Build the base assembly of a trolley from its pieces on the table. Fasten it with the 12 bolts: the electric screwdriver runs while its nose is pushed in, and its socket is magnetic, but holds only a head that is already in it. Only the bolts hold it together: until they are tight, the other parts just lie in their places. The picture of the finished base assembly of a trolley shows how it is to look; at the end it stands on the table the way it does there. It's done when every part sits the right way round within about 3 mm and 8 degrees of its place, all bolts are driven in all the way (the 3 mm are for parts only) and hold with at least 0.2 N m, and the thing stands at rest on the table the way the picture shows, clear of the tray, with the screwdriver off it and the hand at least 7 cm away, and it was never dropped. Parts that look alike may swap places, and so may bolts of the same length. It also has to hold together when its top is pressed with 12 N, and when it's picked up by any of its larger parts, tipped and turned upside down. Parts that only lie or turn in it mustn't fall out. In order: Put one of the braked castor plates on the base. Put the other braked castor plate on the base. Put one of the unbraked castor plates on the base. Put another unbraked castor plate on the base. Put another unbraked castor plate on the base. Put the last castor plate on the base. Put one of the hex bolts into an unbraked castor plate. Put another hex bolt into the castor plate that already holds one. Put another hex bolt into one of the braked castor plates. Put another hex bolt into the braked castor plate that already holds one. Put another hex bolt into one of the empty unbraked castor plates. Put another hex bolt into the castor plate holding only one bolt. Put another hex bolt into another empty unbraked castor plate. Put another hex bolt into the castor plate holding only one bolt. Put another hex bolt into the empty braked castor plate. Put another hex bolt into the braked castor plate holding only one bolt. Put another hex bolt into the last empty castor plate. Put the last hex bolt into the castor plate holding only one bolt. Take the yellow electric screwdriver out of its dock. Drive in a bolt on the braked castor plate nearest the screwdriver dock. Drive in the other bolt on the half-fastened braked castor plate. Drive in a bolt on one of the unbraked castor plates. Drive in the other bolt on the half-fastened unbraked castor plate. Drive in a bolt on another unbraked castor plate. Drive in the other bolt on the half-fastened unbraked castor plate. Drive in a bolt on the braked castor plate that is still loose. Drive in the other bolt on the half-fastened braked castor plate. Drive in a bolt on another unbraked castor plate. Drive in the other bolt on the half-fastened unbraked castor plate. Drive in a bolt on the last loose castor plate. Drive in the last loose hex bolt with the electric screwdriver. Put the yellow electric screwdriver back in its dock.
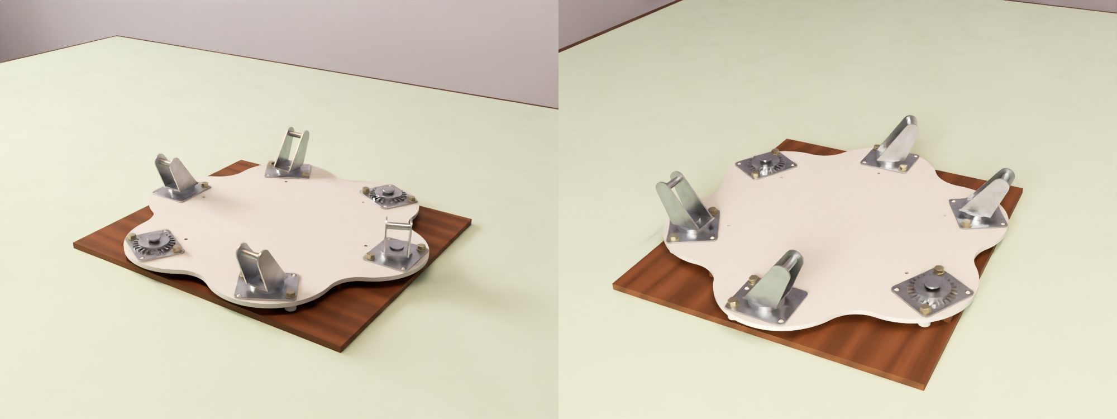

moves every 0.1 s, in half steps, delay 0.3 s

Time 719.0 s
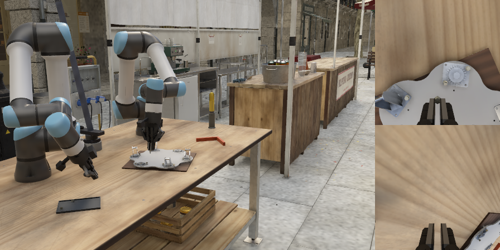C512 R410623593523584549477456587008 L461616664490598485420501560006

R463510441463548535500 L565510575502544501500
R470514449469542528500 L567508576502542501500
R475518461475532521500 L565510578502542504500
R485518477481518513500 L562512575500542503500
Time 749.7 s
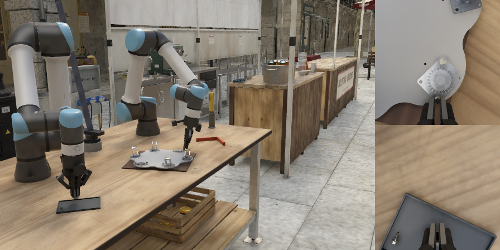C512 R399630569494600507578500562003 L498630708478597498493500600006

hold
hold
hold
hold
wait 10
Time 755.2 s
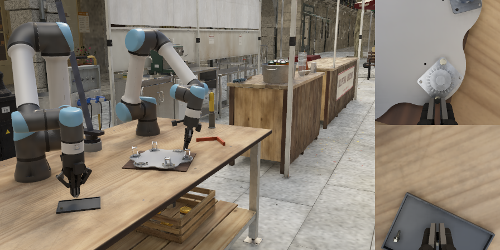C512 R399630569494600507578500562003 L498630708478597498493500600006

hold
hold
hold
hold
hold
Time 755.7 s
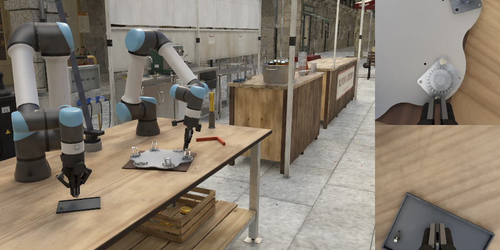C512 R399630569494600507578500562003 L498630708478597498493500600006

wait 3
R502498501
R502494504501496498500
R504490508504492495500
R509486520510482491500 L502502501
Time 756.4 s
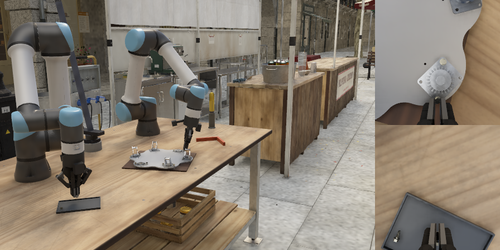C512 R399630569494600507578500562003 L498630708478597498493500600006

R517486533517470486500 L502504501
R525488545524458478500 L499504502
R532492555527450471500
R535494561528446466500 L500502500
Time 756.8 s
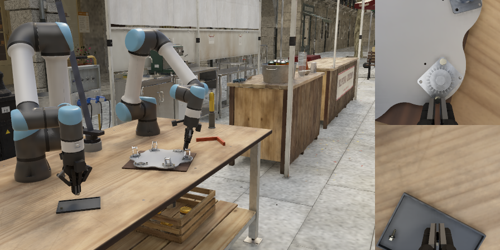C512 R400628570497600509575497566003 L498630708478597498493500600006

R536496563526446462500
R536496563525448458500
R534496565524450455500 L500502500500500500514
R536496563521452453500 L500502500500500500506
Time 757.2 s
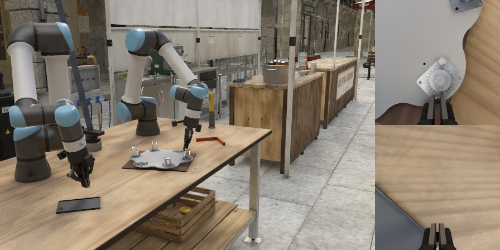C512 R407626582510595529541470586003 L498630709478597498492500600006

R536494563519452449500
R535492561518456444500
R535492561515458442500 L500498500
R535494561513462441500 L501494498
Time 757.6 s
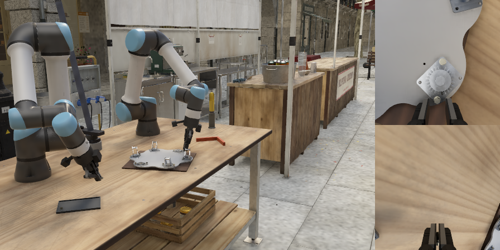C512 R415625596524583550493450586003 L498631709477597498493500600012

R534494562513464438500 L501488496
R533492561511468436500 L495480491500498500500
R531492560508474437500 L484474479501494498500
R529494553507478441500 L471474460501488498500
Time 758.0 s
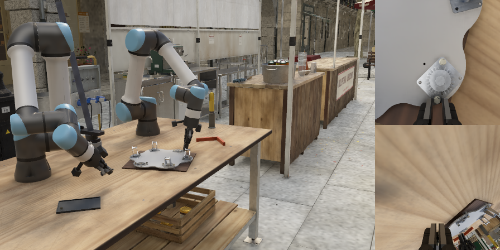C512 R423623610536565567446456572003 L498630709478597498493500600012

R525496545505484450500 L458474441500484500500
R517496530504490464500 L447478432500482500500
R510498519502494478500 L441478427498482499500
L439480423498480499500
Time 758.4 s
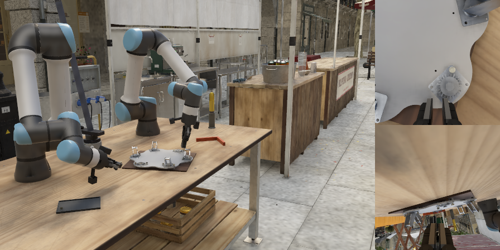C512 R430622622545542579418485555003 L495625703479598498488500599012

R500500503501500496500 L439480420500480500500
R500500500501500498500 L443480424500480500500
L445478428499480502500
L444480427499480502500
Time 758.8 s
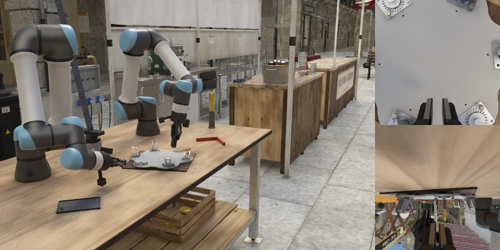C512 R433621627548532582414499551003 L482620688480598495474500596012

L442482426497480500500
L442482426497480500500
L444480427499480502500
L441480424499480502500
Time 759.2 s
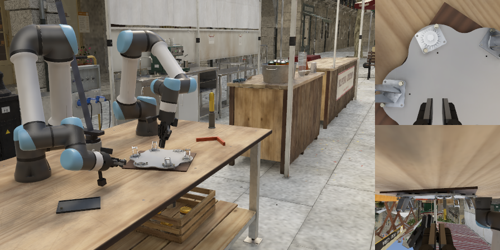C512 R433621627548532582414499551003 L469616672481598492459499591012

L437480422497480500500
L439480423497480500500
L444482427499480502500
L448486431499482502500
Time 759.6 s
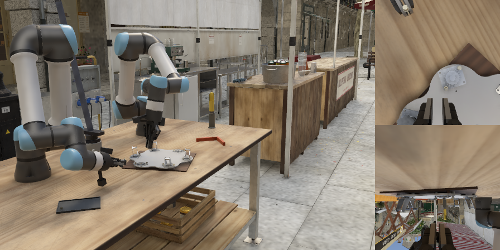C512 R433621627548532582414499550003 L456611655482598489446499584012

L455492439497484500500
L464504452496486502500
L474514468499492502500
L488518483499496502500
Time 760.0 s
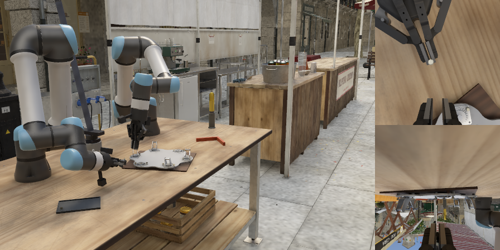C512 R433621627548532582414499550003 L443607639484598487434499575012

L495514493
hold
L500502500
hold
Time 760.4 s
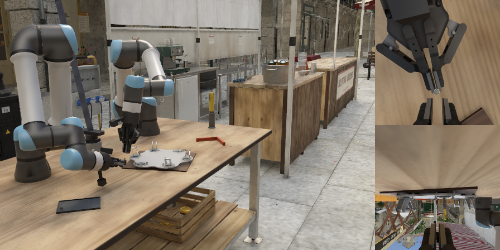C512 R433621627548532582414499551003 L437610632484598485429499570012

hold
hold
hold
hold
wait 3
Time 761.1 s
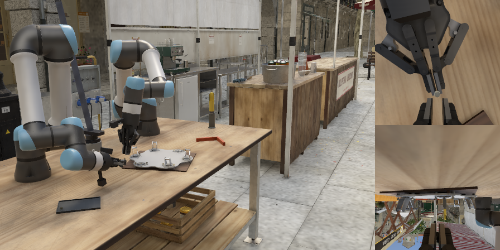C512 R433621627548532582414499551003 L437610631484597484428500570012

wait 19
L501502498
L501506498
L500512500
L500516500
L500518500
L501516498
L501512498
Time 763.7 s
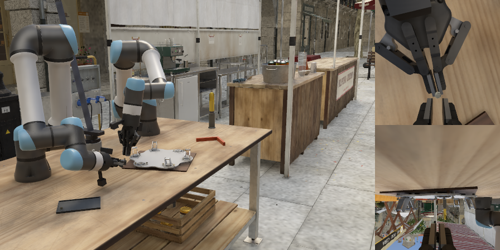C512 R433621627548532582414499551003 L437612631484597484428500570012

L498508499
L497504500
hold
hold
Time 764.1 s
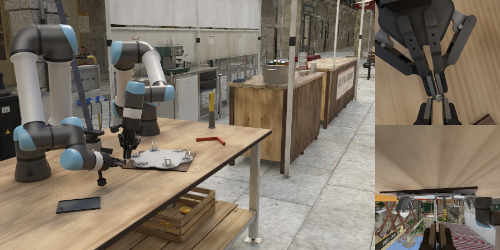C512 R433621627548532582414499551003 L437615631484597484428500570012

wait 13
L498500499500500500488
hold
L500500500
hold
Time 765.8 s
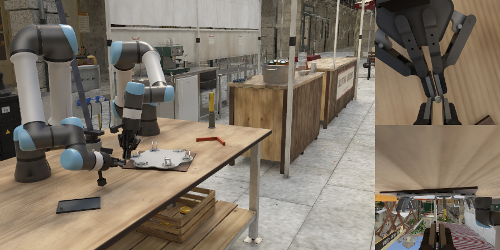C512 R433621627548532582414499551003 L436616631484597484428500570011

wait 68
R500500500500500500514
R500500500500500500506
hold
hold
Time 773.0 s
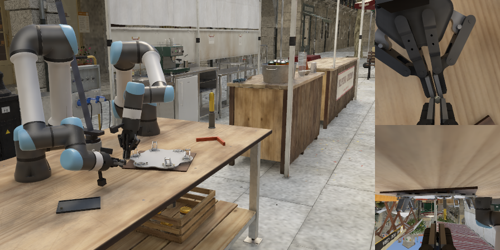C512 R433621627548532582414499551003 L436616631484597484428500570006

hold
hold
hold
hold
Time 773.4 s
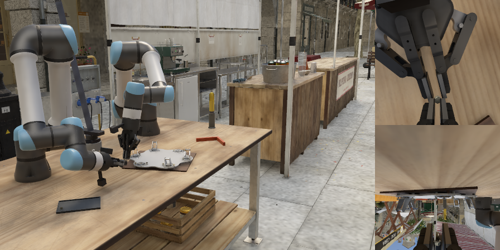C512 R433621627548532582414499551012 L436616631484597484428500570006

R498498499
R497496495 L500498500
R492496485499500504500 L499496502
R483494470499502510500 L500490503500502500500
R473494457499508523500 L504488514501506498500
R465496448499512538500 L510486532501512498500
R462500440498518553500 L517490551501520498500
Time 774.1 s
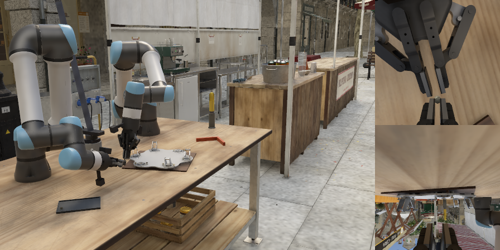C512 R432620624547533582414497551012 L436615631484597484429500570006

R460506433496526564500 L526496571501528498500
R460508430495532569497 L532502584503534497500
R459508427493536567500 L532504587503536497500
R459508427492540566500 L534506591503538497500
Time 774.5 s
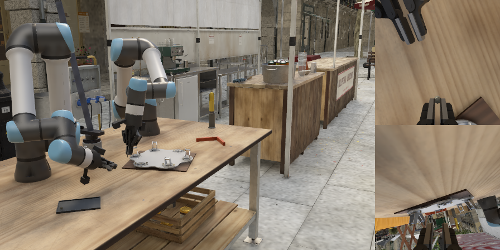C512 R424620612544548576426472561012 L439613640484598486438500578006

R460506433490542565500 L531504591503538500500
R458504434487546562500 L530506592503538500500
R457506430484550560500 L531508594503538500500
R455510429482552556500 L533508595503538500500
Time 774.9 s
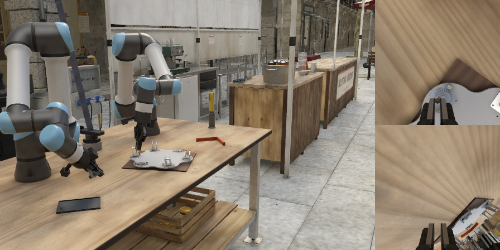C512 R414622597534570563467446577008 L447614659482598491461501592006

R458508431481554551500 L533506595503538500500
R458504431479558547500 L534504596503540500500
R457506433476560545500 L534506593504540501500
R457508433474560541500 L534506591503538503500
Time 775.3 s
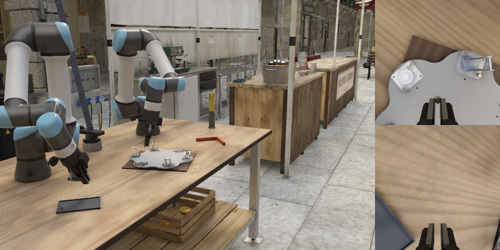C512 R404623582521587545522451585008 L454615680481598497489501599006

R461508434472560537500 L532506587503536503500
R465512439473554529500 L528512578503532503500
R472516453476544522500 L523522563502526501500
R482518469483530517500 L514530543502518501500
